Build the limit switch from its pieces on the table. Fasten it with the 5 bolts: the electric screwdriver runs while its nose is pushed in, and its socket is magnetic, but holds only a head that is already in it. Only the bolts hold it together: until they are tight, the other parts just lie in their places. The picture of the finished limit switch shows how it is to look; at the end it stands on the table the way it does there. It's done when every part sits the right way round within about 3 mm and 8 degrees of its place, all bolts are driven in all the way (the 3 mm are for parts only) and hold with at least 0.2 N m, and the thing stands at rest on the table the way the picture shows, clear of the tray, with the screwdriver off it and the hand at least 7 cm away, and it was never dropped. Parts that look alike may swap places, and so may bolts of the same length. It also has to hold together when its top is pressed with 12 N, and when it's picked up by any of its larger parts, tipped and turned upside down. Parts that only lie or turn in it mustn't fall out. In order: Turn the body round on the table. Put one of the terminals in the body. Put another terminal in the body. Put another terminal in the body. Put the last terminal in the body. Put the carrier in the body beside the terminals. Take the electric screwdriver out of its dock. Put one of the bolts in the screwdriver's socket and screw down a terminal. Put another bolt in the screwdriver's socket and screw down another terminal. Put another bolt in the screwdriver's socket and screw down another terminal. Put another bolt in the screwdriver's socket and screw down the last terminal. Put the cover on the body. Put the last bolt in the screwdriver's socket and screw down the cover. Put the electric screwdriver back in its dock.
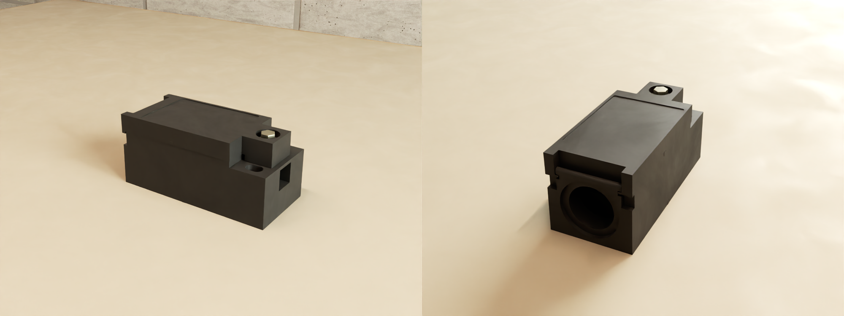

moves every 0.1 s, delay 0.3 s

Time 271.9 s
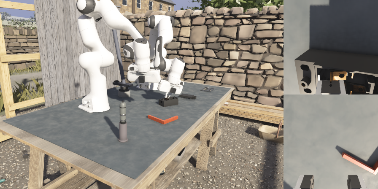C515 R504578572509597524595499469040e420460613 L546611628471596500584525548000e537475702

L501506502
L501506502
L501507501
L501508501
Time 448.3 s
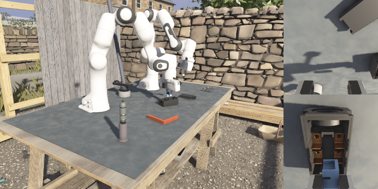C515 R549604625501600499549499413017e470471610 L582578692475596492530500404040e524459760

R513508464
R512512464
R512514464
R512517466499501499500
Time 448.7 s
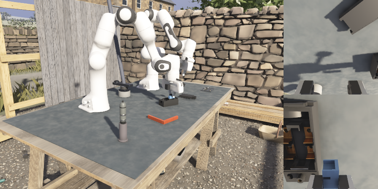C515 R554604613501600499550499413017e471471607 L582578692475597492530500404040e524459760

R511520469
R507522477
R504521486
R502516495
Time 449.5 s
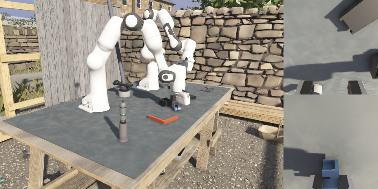C515 R560618593501600498549497413017e484481600 L582578692475597492530500404040e524459760

R500502500
hold
R500501500500500500517
hold
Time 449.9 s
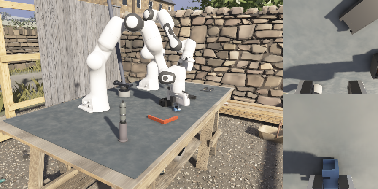C515 R560620593502600498549497413017e485482600 L582578692475597492530500404040e524459760

R500500500
hold
hold
R500497500
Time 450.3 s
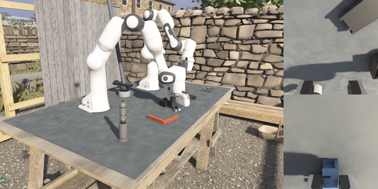C515 R560620593502600498549497413026e486483600 L582578692475596492530500404040e524459760

R500494500
R500489499
R500485499
R501484499
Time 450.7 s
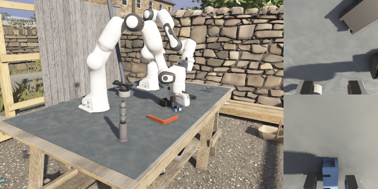C515 R560619593502600498549497413034e485482600 L582578692475596492530500404040e524459760

R501488500
R500494500
hold
hold
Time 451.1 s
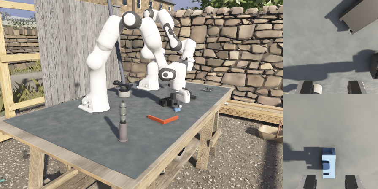C515 R560613592502600498549497413034e482479600 L582578692475596492530500404040e524459760

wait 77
R500500500500500500521
R500497499502504501500
R501494497504510503500
R502490495507519505500
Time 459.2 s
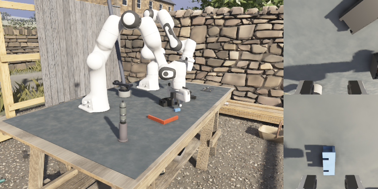C515 R560613592502600498549497413034e481478600 L582578692475597492530500404040e524459760

R502489495510526508500
R502490494512531511500
R502494495512533514500
R502498494512533516500
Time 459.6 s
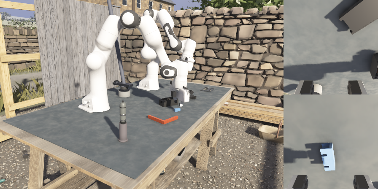C515 R561609591495600507526508404055e480478598 L582578692475597492530500404040e524459760

R503500493511533517500e513513492
R504502492509532519500
R503504495508531521500
R502505494508530523500
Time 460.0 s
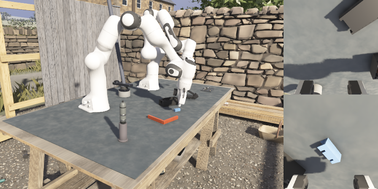C515 R562608589485595526482523404055e482480594 L582578692475597492530500404040e524459760

R502505495507528523500
R501507497506526524500
R501509500505523523500
R500511500504517518500
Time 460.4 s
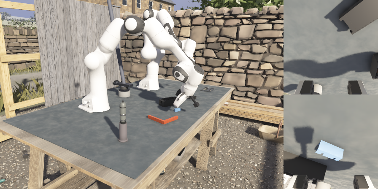C515 R563609586474585546435520426055e489487590 L582578692475597493530500404040e524459760

R501509501503510511500
R500506501501504505500
hold
hold
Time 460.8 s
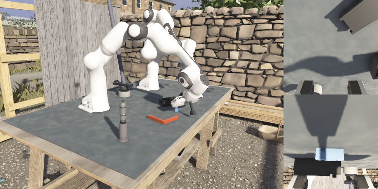C515 R563613586467573560413502450055e495496586 L582578692475597493530500404040e524459760

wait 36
R500500501
R500502503
R499504506501500501500
R497508509
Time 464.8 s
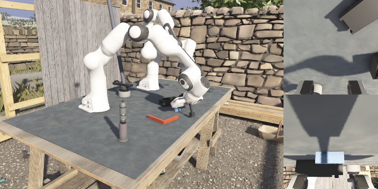C515 R563614586466572561412500452055e496498585 L582578692475597492530500404040e524459760

R496510511501499501500
R495510511501499500500
R495509508
R496507505
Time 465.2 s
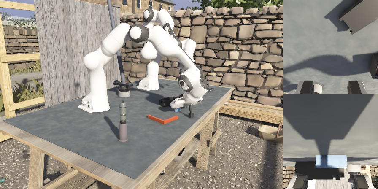C515 R562616589465571562412499452055e496499586 L582578692475597492530500404040e524459760

R497505504
R498503502
R499502501
hold
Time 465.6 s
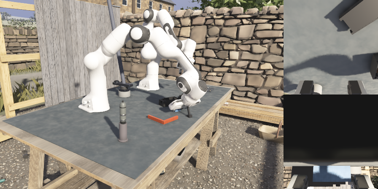C515 R561620592465570562413500451055e497499587 L582578692475596492530500404040e524459760

hold
R500500500500500500495
hold
hold
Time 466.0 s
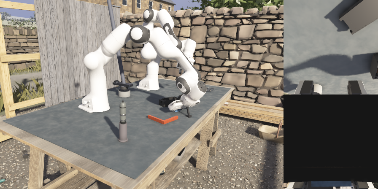C515 R560620593465570562413500451055e497500587 L582578692475596492530500404040e524459760

R500500500500500500495
hold
R500500500500500500495
hold
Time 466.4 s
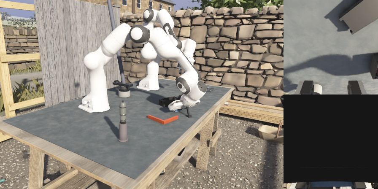C515 R560620593465570562413500451045e497500587 L582578692475597492530500404040e524459760

R500500500500500500495
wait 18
L500499499500500500495
R499497500 L497497495499501499500
R499492501 L494494488498502499500
R499482501503502500500 L490489479496505498495
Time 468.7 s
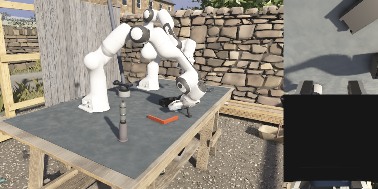C515 R560620593465570562413500451042e497500587 L582578692475596492530500404040e524459760

R498472502506504499500 L486484470494508496500
R497465502511507498500 L486480463491511494500
R497463505516510498500 L487479460489513494500
R497465506520512498500 L486479460489514493500
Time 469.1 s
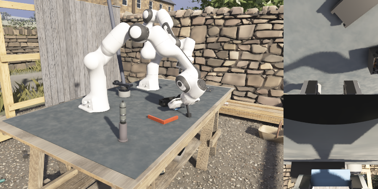C515 R560616593466569564412501453042e496497587 L579575686477597490525496403030e523459761

R497467508522513497500 L482480461489514492500
R496468508523513497500 L482481460488514492503
R494469508523514497500 L484483459489513491500
R494470509523514497500 L485484458489513491495
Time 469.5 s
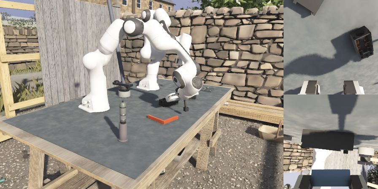C515 R558601595479553582406513467042e489490582 L573567669484597480505480402030e522459763

R494470511523514497500 L484485458490514490500
R494470512523513498500e491494493 L485485458490513489500
R494471512523513497500 L484487458490513489500
R495471515523513497500 L485490457491512490500
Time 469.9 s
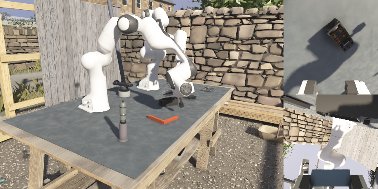C515 R556587600501522598403525495042e482485575 L566559650492594466480465408029e524459761

R495472516523513497500 L486494456493511491500
R496474518522513497500 L486500457495507493500
R497477519520512497500 L488504460496504495500
R499482517515508498500 L490507470
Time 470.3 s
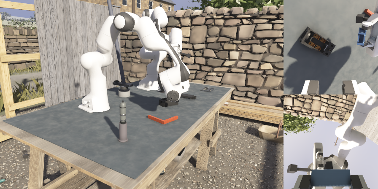C515 R554576605518494598405527519042e480482574 L560554635498590457461460417028e526458755

R500488513509505499500 L493507480
R500494507505502500500 L496505491
R500498503502501500500 L499502497
hold
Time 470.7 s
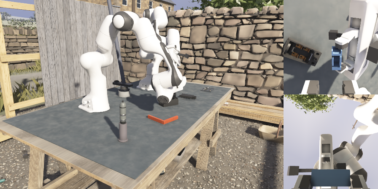C515 R553568612531470590410523538042e478481574 L555556620501589454454459421028e527459741

hold
hold
R500500500
hold
hold
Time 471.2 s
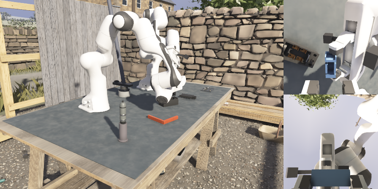C515 R553567614532468589411522540042e478481574 L555557619501589453454459421028e528459738

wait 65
L499502499
L498506497
L497511496
L497515495
L498516494
L498515494501500499500
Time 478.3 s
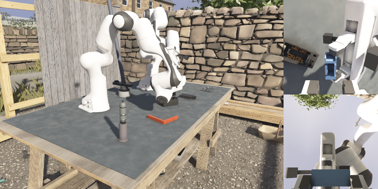C515 R553567614532468589411522540042e478481574 L554559618500589454454459421028e528459736

L498511494
L498507496500500500500
L499505498
L499502498
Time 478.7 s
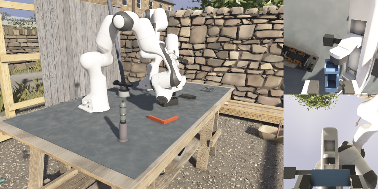C515 R553567614532468589411522540042e478481574 L553564616501589454454460421028e528460731

L499502499
hold
hold
L500500500500500500495
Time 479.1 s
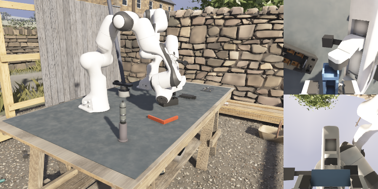C515 R553567614532468589411522540042e478481574 L553566614501589454454460421028e529461729

hold
hold
L500500500500500500495
hold
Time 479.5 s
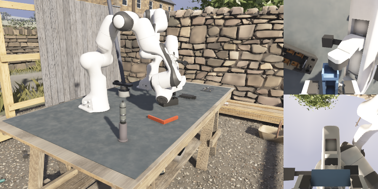C515 R553567614532468589411522540042e478481574 L553566614501589454454460421025e529461729

L500500500500500500495
hold
hold
hold
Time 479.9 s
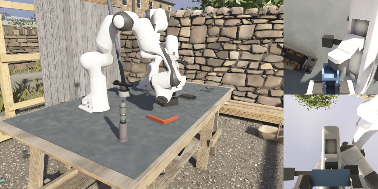C515 R553567614532468589411522540042e478481574 L553566614501589454454460421017e529461729

L500499500500500500495
hold
hold
hold
hold
hold
hold
hold
L500500500
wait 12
R500500500500500500514
R500500500500500500513
L499500500
R499501499
R498501496
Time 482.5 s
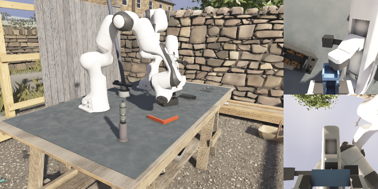C515 R553567614532468589411522540042e478481574 L553566614501589454454460421016e529461729

R496503490
R494505484
R490509478498500499500 L500500502
R485512475494499496500 L500501505501499500500
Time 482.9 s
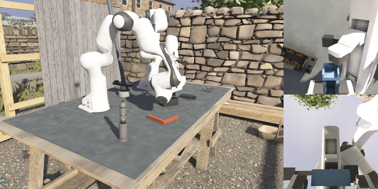C515 R552567613532468589411522540055e477481574 L552566614501589454454460421016e528461729

R478515477488498492500 L499506510503495502500
R470517482480496487495 L498513514505490505500
R465517489475494482500 L497523515508484508500
R463516493472492478500 L496533515512478510500
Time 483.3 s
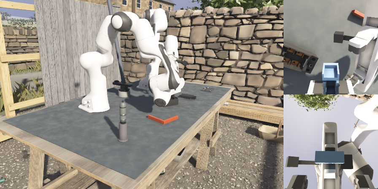C515 R548571605531470590411525539055e477482570 L552567615501589455455460420016e528461729

R462515493471490477495 L496540513514473510500
R463513491471489476500 L496540511514471509500
R466511489472487475495 L495541509515471508500
R469509488474485475500 L495541508515470506500
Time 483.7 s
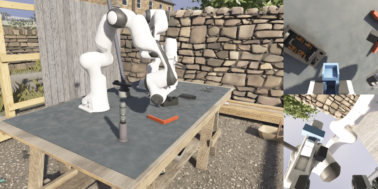C515 R533578599518499598422560515045e469474574 L551578622501595468483469407016e530462725

R473507486475483475500 L495540507514472504500
R475506484476481475500 L497539506511476503500
R479504484477480475500 L499533504508483502500
R481502485478479475500 L500526502505490501500
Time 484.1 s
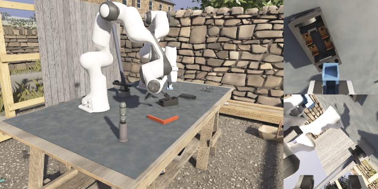C515 R519583593506531595449583476040e458466581 L549595626500599490528490404016e530468712

R483499486479478476500 L499515500502496500500
R484498485479476476500
R487497484480475477500
R489496484481474478500
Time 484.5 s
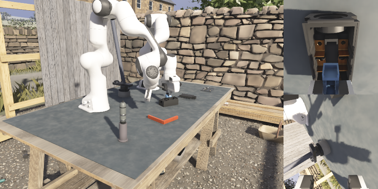C515 R511584587499556583486582445040e449462586 L549606627499600500547500412016e530472705

R492495485482473478500 L500500500
R494494485482473479500
R495493486483472480500
R497493486483471480500
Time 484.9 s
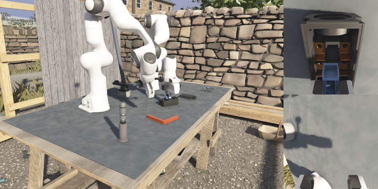C515 R505583581496577563534561428040e436459594 L548608627499600500548501412016e530473703

R499493488483471482500
R501493489484473483500
R502495492487477486500
R501498495491484491500
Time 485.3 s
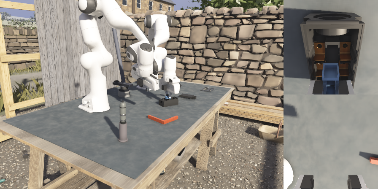C515 R503580575500591542575527440040e425458601 L548608627499600500548501412016e530473703

R500500498495491495500
hold
hold
hold
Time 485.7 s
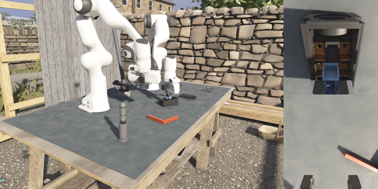C515 R504578571508596525594501467040e417459604 L548608627499600500548501412016e530473703

hold
hold
hold
hold
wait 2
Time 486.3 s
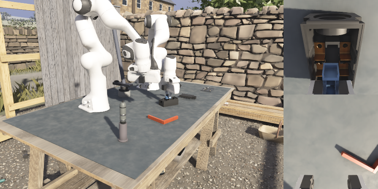C515 R504578571509597524595499469040e416459605 L548608627499600500548501412016e530473703

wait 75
L500502500
L500503499501499499500
L500505499
L500505498
L501504499
L501502499
L500501500
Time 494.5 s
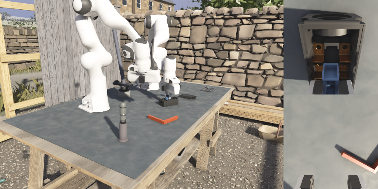C515 R504578571509597524595499469040e416459605 L548610627500600501549501413016e530474702

hold
hold
hold
hold
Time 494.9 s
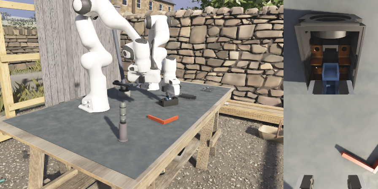C515 R504578571509597524595499469040e416459605 L549611627500600501549501413016e530475701

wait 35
L500501500
L500503500
L501504500
L501504500
L501504500
L500504500
L500504500
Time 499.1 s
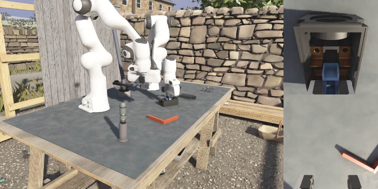C515 R504578571509597524595499469040e416459605 L549612627500600501549501413016e530475701

hold
L500502500
hold
hold
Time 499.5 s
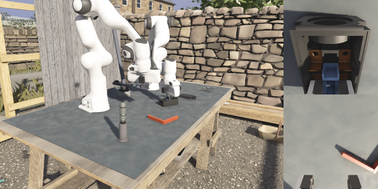C515 R504578571509597524595499469040e416459605 L549613627500600501549501413016e531476700

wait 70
L500501500
hold
L500502500e496501498
L500502500
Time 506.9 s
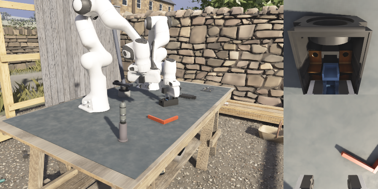C515 R504578571509597524595499469040e416459605 L549614627500600501549501413016e531476699

L499502501
hold
L500500500
hold
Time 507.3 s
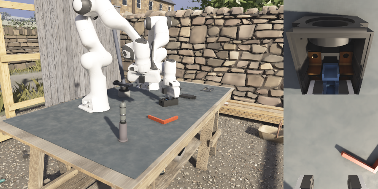C515 R504578571509597524595499469040e416459605 L549615627500600501549501413016e530477698

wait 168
L499500499
hold
hold
hold
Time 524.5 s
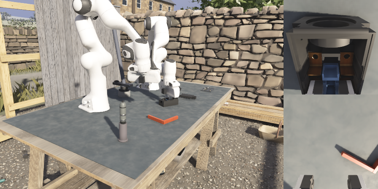C515 R504578571509597524595499469040e416459605 L549615627500600501549501413016e530477698

hold
hold
hold
hold
